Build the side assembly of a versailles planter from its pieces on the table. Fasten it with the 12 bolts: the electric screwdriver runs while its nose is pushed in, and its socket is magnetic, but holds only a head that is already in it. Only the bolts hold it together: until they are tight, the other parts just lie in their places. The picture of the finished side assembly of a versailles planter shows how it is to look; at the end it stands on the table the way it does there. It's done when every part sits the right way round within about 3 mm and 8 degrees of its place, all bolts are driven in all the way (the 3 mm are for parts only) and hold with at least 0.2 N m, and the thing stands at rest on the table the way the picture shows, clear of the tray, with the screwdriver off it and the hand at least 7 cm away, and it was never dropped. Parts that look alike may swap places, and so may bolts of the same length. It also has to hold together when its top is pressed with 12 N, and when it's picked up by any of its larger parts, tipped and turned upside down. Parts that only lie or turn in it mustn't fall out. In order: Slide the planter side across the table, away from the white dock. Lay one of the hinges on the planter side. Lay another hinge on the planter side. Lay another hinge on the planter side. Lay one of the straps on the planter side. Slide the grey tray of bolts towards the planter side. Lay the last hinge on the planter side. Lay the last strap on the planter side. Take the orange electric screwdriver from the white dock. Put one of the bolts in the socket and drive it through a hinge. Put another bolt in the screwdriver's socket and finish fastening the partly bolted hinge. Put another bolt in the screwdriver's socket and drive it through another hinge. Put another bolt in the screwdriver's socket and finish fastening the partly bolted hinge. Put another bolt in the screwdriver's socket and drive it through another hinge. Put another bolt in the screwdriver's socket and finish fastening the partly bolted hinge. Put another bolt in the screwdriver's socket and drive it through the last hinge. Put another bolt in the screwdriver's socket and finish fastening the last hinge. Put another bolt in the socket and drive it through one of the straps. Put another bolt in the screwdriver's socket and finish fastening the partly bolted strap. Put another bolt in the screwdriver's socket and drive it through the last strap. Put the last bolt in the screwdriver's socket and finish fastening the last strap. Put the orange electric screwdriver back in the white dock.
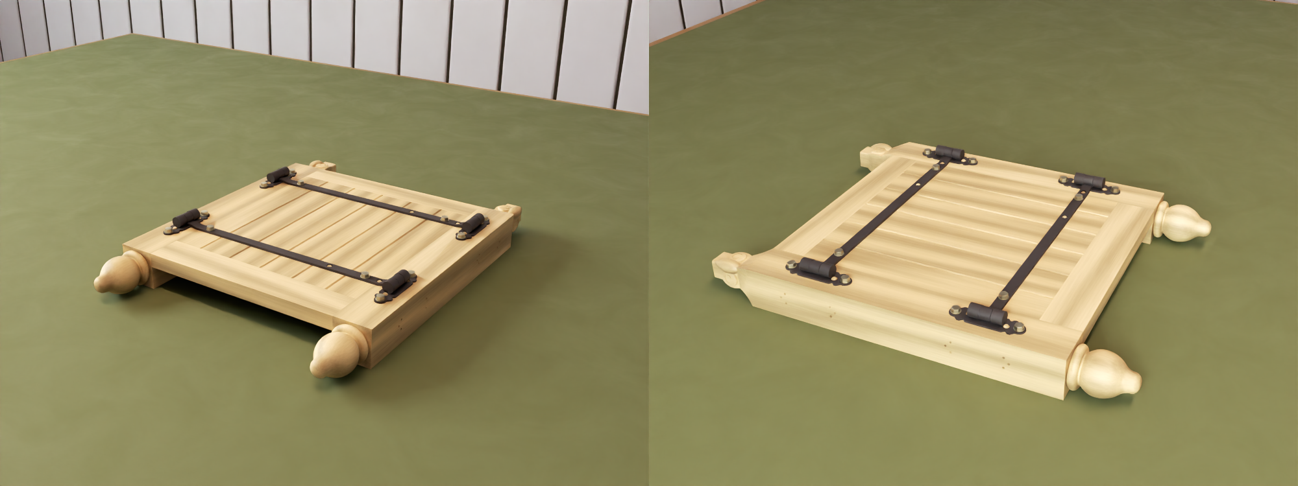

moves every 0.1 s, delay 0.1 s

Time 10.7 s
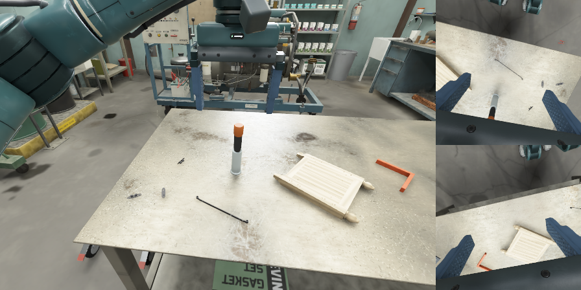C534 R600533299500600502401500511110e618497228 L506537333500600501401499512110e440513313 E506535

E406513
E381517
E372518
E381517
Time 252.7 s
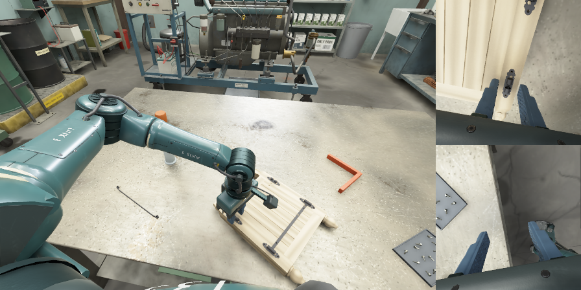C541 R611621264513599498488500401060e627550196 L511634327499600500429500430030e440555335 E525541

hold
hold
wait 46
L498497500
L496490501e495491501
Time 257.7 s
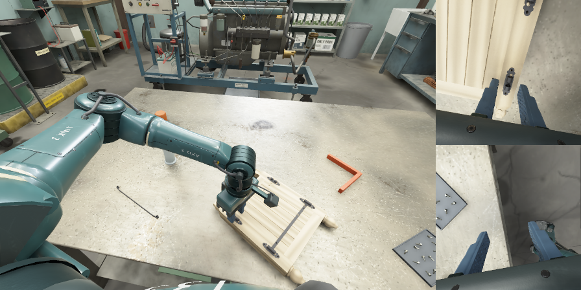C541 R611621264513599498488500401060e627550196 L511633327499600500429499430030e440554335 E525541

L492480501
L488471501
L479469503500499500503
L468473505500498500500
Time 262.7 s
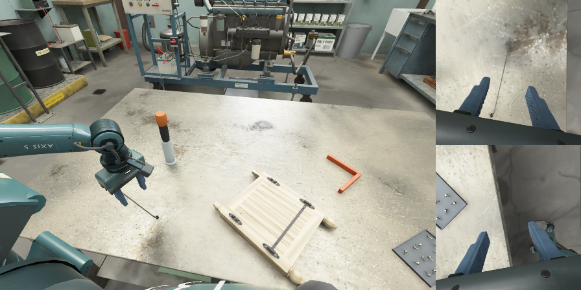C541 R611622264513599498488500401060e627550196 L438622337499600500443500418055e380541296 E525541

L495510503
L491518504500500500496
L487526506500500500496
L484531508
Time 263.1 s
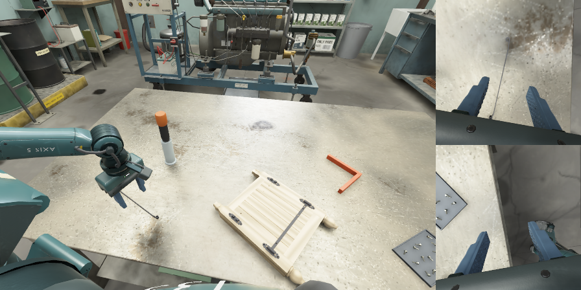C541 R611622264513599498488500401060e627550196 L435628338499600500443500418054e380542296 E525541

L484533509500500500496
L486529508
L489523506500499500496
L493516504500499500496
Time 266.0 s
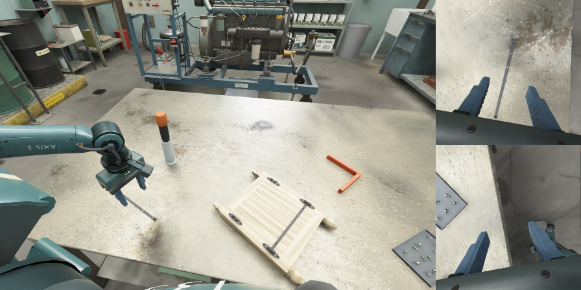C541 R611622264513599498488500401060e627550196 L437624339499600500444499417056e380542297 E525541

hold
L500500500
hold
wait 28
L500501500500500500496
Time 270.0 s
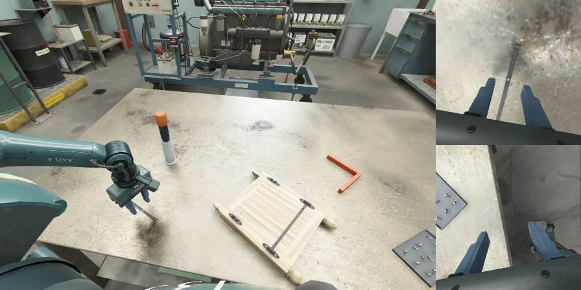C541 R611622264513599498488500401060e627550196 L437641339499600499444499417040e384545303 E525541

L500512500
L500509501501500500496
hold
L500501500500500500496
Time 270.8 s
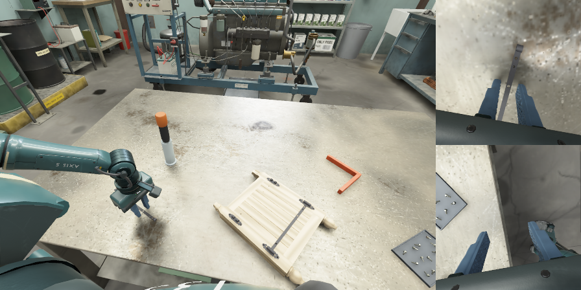C541 R611623264513599498488500401060e627551196 L437646339499600500444499417024e386547306 E525541

hold
L500501500500500500476
hold
hold
hold
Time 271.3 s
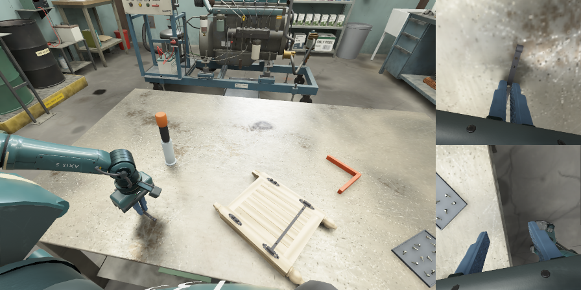C541 R611623264513599498488500401060e627551196 L437646339499600500444499417007e386547306 E525541

hold
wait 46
L501494500
L503485500
L506471501
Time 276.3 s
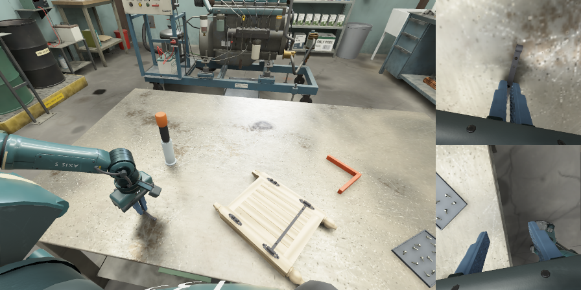C541 R611623264513599498488500401060e627550196 L438644339499600500444499417007e386546305 E525541

L507461501
L508454501
L509453500
L516456501499497500500
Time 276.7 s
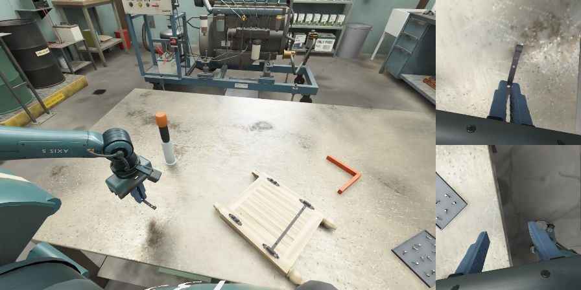C541 R611623264513599498488500401060e627550196 L441627339499600500444500417007e383543301 E525541

L524461501499493500500
L535473502500488500500
L544487503500483500500e525499533
Re500502499 L549497503500480500500
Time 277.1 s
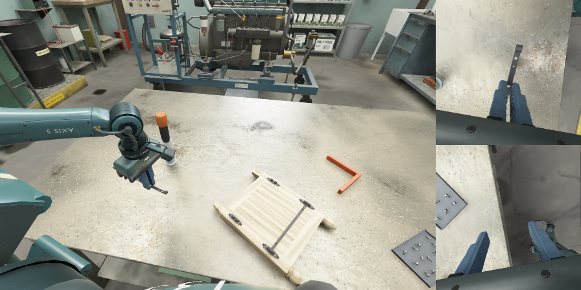C541 R611623264513599498488500401060e627550196 L450614339499600500452500412007e385542305 E525541

L550500503500479500500e537499538
L550500502500479500500
L551499503501479499500
L550501502500479499500
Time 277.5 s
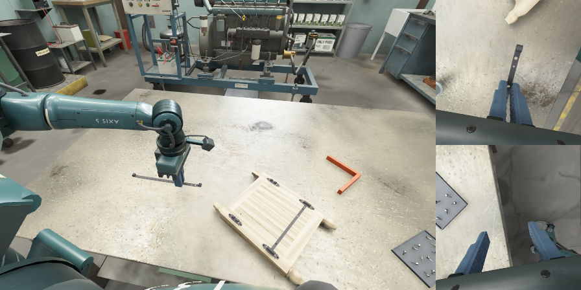C541 R611623264513599498488500401060e627551196 L474613341499600499485499401007e401542321 E525541

L549500502500479500500e544500525
L550499501500479500500
L550499502501479500500
L550500502500479499500
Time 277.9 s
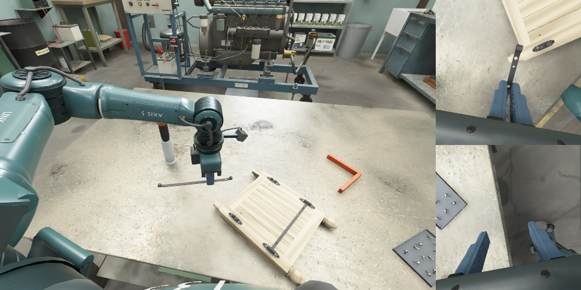C541 R611621264513599498488500401060e627550196 L495611341499600499516499401007e420542331 E525541

L549501503500479499500
L549500503500479499500
L550500503501479500500
L550500503501479500500
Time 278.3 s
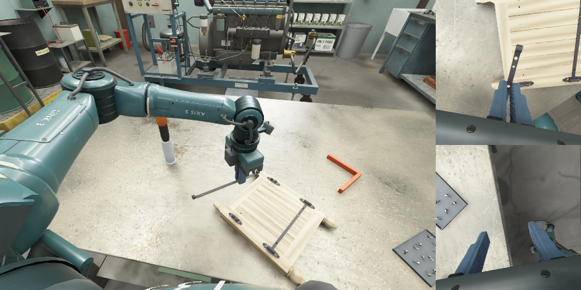C541 R611621264513599498488500401060e627550196 L516612342500600498546499411007e440544336 E525541

L549500503500480500500
L544503502500484499500
L538507502501489499500
L528508502501494499500
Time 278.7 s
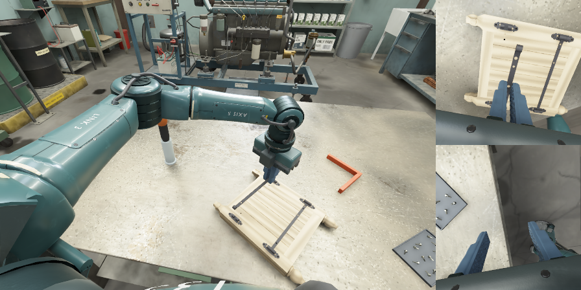C541 R611622264513599498488500401060e627550196 L536613343500600498567499426007e461546335 E525541

L519508501
L510505500
L504502500500500500500
hold
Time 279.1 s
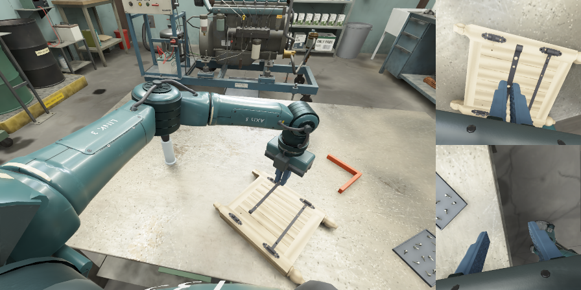C541 R611622264513599498488500401060e627550196 L543616343500600499570499429007e470548333 E525541

hold
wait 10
L498504502
L495509505
L490516509
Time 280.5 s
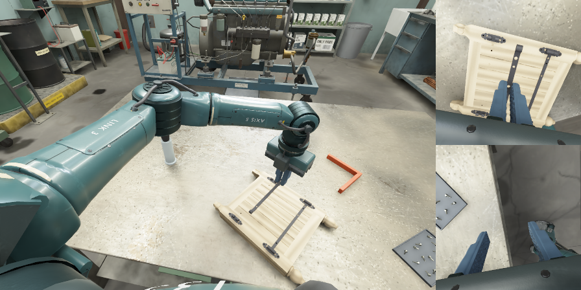C541 R611622264513599498488500401060e627550196 L543616343500600499570499429007e470548333 E525541

L487521512
L486525512
L487525512
L491523508
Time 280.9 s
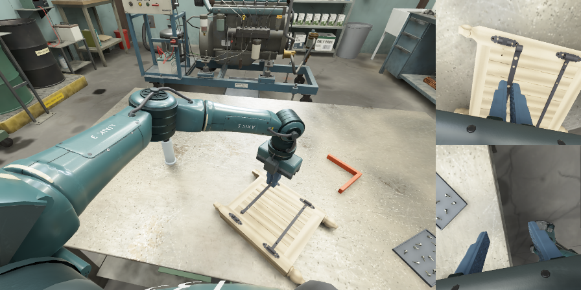C541 R611621264513599498488500401060e627550196 L538624348500600499570499429007e467552333 E525541

L495519505
L498515502
L500510501
L500507499
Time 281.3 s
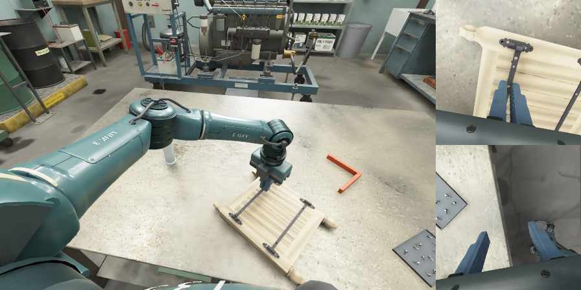C541 R611621264513599498488500401060e627550196 L536633350500600499570499429007e466557333 E525541

L500506499
hold
hold
hold
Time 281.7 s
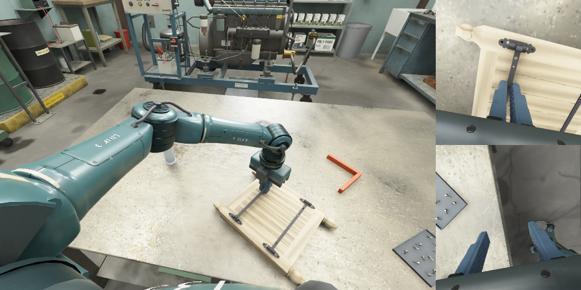C541 R611621264513599498488500401060e627550196 L536635350500600499570499429007e467558332 E525541

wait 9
L500501501500500501500
hold
L500501501
hold
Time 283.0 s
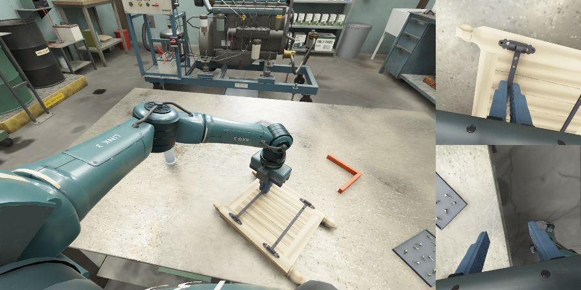C541 R611621264513599498488500401060e627550196 L536635351500600499570500429007e467558332 E525541

hold
L499501501
hold
hold
L500501500
L499501501
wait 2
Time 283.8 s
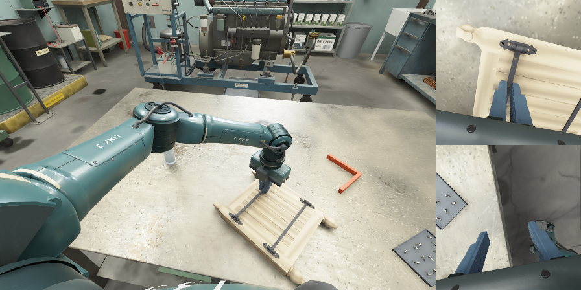C541 R611621264513599498488500401060e627550196 L536636351499600499570500428007e467558332 E525541

hold
L500501500
hold
hold
L500502499
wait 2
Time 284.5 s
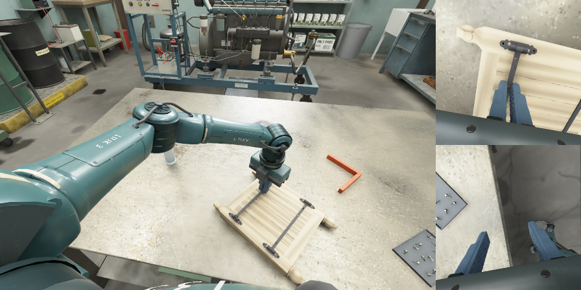C541 R611622264513599498488500401060e627550196 L536636351499600499570500429007e467558332 E525541

hold
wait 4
L501501500
L501502500
L501502500
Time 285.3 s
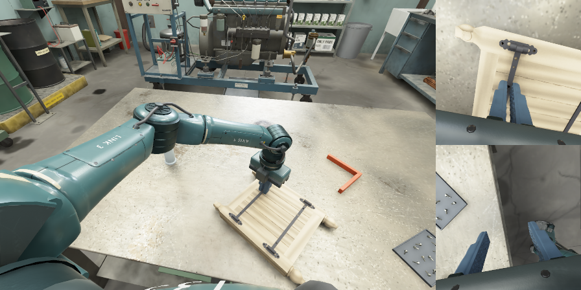C541 R611621264513599498488500401060e627550196 L536637351499600499570500428007e467558332 E525541

L500503500
hold
L500504500
hold
L500504500
hold
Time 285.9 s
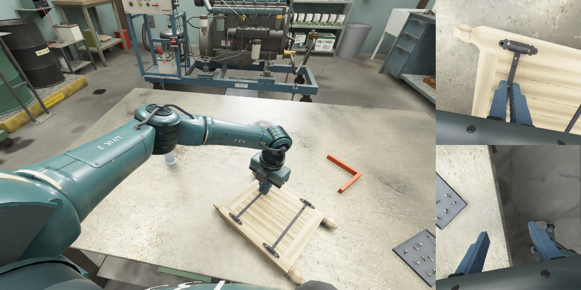C541 R611622264513599498488500401060e627550196 L536637351499600499570500429007e468559332 E525541

hold
hold
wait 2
L500502500500500500514
L500502500500500500509
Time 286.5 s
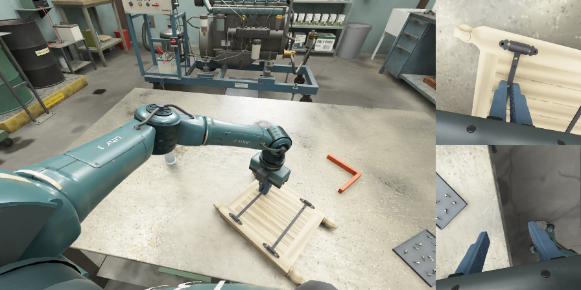C541 R611621264513599498488500401060e627550196 L536637351499600499570500429007e468559332 E525541

hold
hold
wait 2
L502498498
L502491498
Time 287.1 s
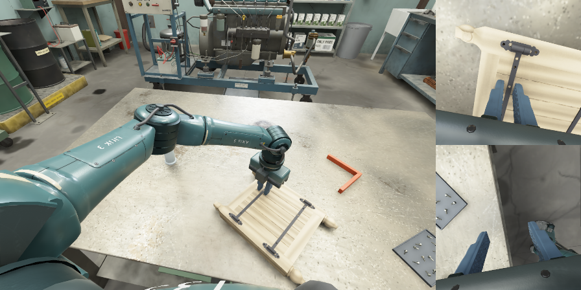C541 R611621264513599498488500401060e627550196 L536637351499600499570500429015e468559332 E525541

L501479501500500500517
L501468503e497480505
L503462503500500500530
L504461503
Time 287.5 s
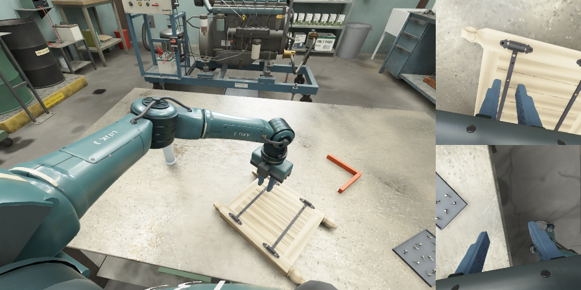C541 R611621264513599498488500401060e627550196 L536630351499600499570500429028e467554333 E525541

L503467503500500500519
L502476502
L501486501
hold
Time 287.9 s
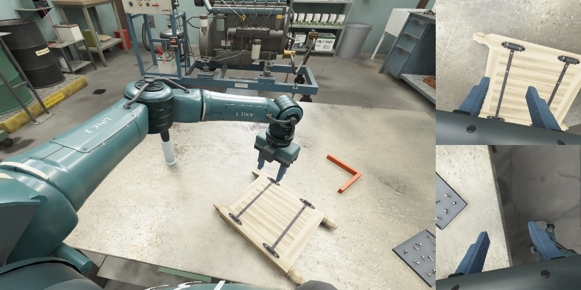C541 R611622264513599498488500401060e627550196 L537616352500600499570500428056e466547334 E525541

hold
hold
hold
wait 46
L498495502
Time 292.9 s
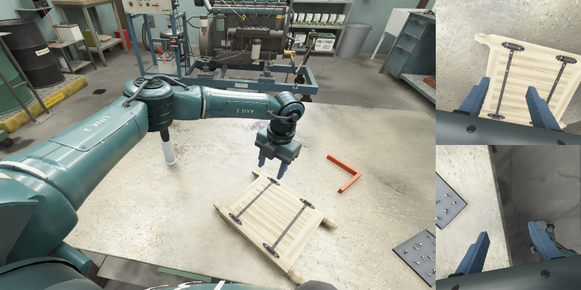C541 R611622264513599498488500401060e627550196 L538614352499600499570500428056e467546334 E525541

L494487504
L488476507
L483467509
L480461510
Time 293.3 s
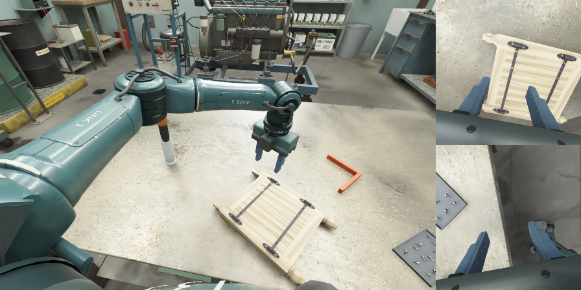C541 R611622264513599498488500401060e627550196 L534607354500600499570500428056e464544335 E525541

L479458511
L476459513
L473462515500500500505
L468470517
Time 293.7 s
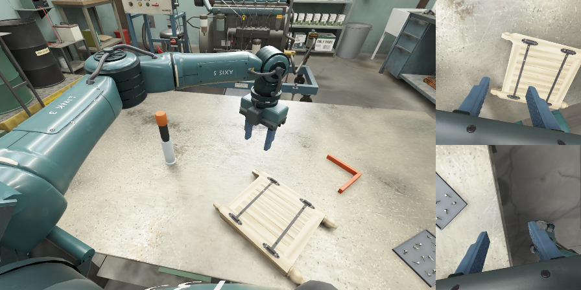C541 R611622264512599498488500401060e627550196 L524590360500600499570500428056e455535336 E525541

L463477519499499500500
L459486522
L458493523500498500500
L457498523
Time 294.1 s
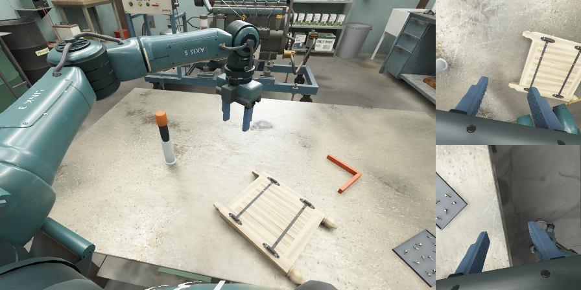C541 R611622264513599498488500401060e627550196 L508581368500600499571499429061e443531336 E525541

L456500524500498501504
L456501525500498501500
L456502525500498500500
L456501524
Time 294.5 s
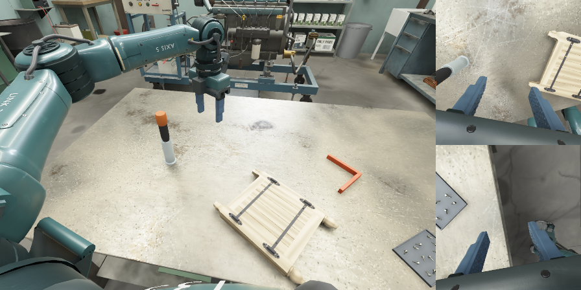C541 R611622264513599498488500401060e627550196 L490581379500600499573499431065e431532334 E525541

L456500524500498500504e482498494
L456500524
L456501524500498500500
L458501523
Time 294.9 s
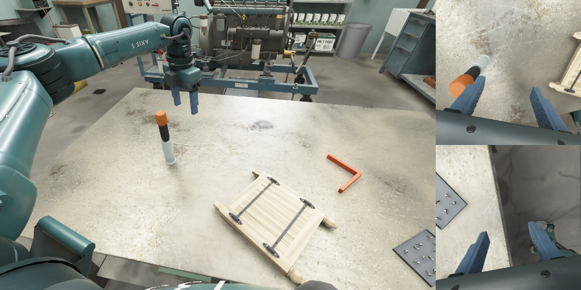C541 R611621264513599498488500401060e627550196 L471581389500600499574499433069e423532332 E525541

L460501521501498500503
L469500516
L478501512
L489501507500500501500
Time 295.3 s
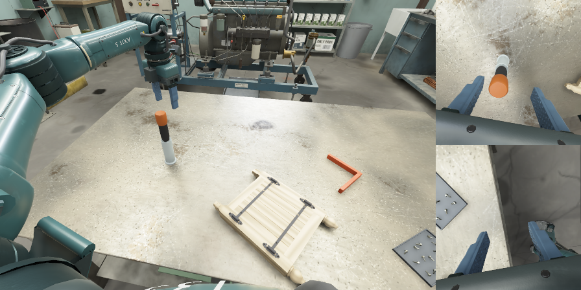C541 R611621264513599498488500401060e627550196 L456581397501600499576499435072e420533331 E525541

L496500503
hold
hold
hold
hold
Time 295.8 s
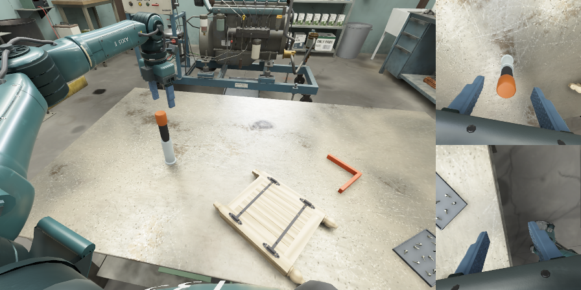C541 R611621264513599498488500401060e627550196 L454581398500600499576499435072e421533331 E525541

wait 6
L498504497
L495508493
L492514491
L492517490
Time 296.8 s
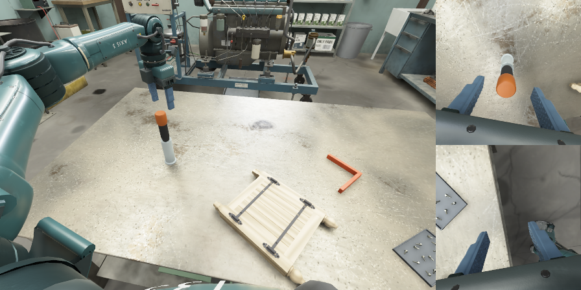C541 R611621264513599498488500401060e627550196 L453583397500600499576500435072e419533330 E525541

L494521492
L497524495
L498526498
L499526499
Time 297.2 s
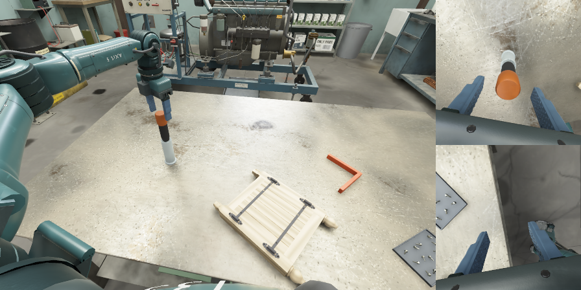C541 R611621264513599498488500401060e627550196 L450592394500600499576500435072e414537328 E525541

L500526500
L501526500
L501523500
L500518500
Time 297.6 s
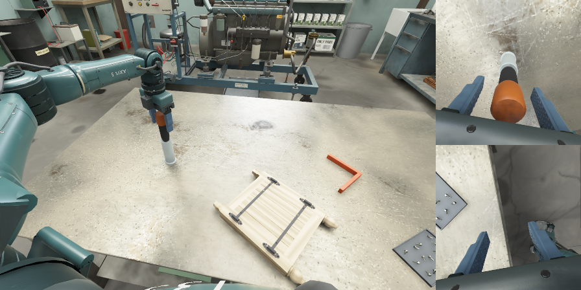C541 R611621264513599498488500401060e627550196 L450603393500600499576499435072e414541329 E525541

L500510500
L500504500
hold
L500500500500500500460
